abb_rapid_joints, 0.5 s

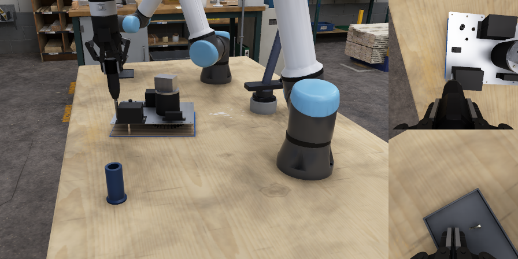R joints -35 20 121 142 108 89, 499 -654 30, -18 -27 -95, -83 56 0, 2. L joints 22 16 89 102 89 -78, 548 77 226, -4 0 -100, -98 17 4, 34. Camera 562 1199 510, -22 -88 -41, -97 24 0
T_ROB_R: MoveAbsJ [-34.9,20.4,120.8,141.8,108.4,89.4], vmax, fine, tool0;
T_ROB_R: g_MoveTo 1.6;
T_ROB_L: MoveAbsJ [21.8,15.6,89.5,102.2,88.9,-78.1], vmax, fine, tool0;
T_ROB_L: g_MoveTo 33.8;

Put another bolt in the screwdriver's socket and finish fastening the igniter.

T_ROB_R: MoveAbsJ [-34.9,20.5,120.8,142.0,108.4,89.4], vmax, fine, tool0;
T_ROB_R: g_MoveTo 0.0;
T_ROB_L: MoveAbsJ [21.7,15.7,90.1,103.0,88.9,-78.1], vmax, fine, tool0;
T_ROB_L: g_MoveTo 24.0;
